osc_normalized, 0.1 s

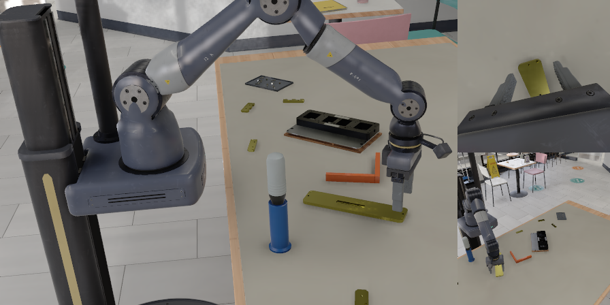R 605 -145 60, 0 0 -100, -52 -85 1, 72. Base. Camera 227 -1271 763, 1 90 -44, 100 -5 -8

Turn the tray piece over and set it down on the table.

[-0.003, 0.015, -0.022, 0.008, 0.003, 0.014, -0.31, 0.000, 0.000, 0.000]
